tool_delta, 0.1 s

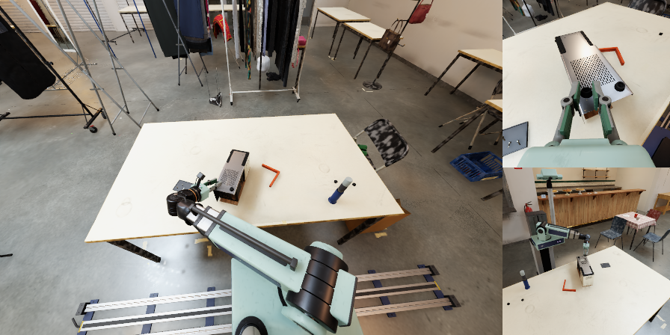R -173 701 465, 52 44 73, 82 0 -57, 20. Base. Camera 1658, 0 78 63, 100 0 0

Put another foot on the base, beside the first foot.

R496500495501533500493
